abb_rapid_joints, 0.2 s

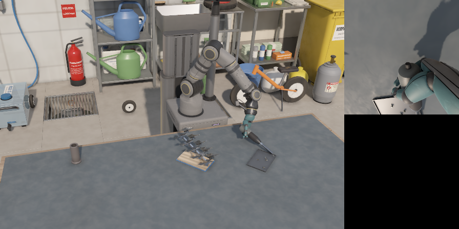R joints -31 19 20 122 -60 52 -62, 410 171 822, 86 -44 -27, -27 7 -96, 1, tips 13 29 103, 18 44 104, 4 41 102. Torso joints 430. Base. Camera 1742 -602 1843, -82 24 -52, 27 96 1
MoveAbsJ [-30.6,19.1,19.8,121.6,-60.4,51.7,-61.8], vmax, fine, tool0;
g_MoveTo 1.0;
Set_thumb [13.1,29.2,102.6];
Set_index [17.8,44.5,104.3];
Set_middle [4.0,41.2,102.5];
Set_torso [429.7];
Set_base [0.0,0.0,0.0];

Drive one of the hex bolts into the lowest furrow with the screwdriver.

MoveAbsJ [-31.9,19.4,19.1,121.2,-64.0,55.4,-62.3], vmax, fine, tool0;
g_MoveTo 0.0;
Set_thumb [14.2,33.4,101.6];
Set_index [17.4,40.8,103.2];
Set_middle [4.3,38.1,101.2];
Set_base [0.0,0.1,0.0];
